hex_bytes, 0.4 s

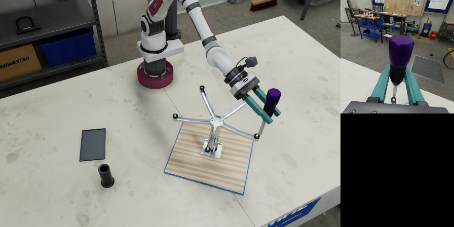R 296 690 595, 65 38 -66, -72 0 -70, 31. Camera 1014, 0 75 66, 100 0 0

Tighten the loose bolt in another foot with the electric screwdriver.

7D48097F7800800800FF9
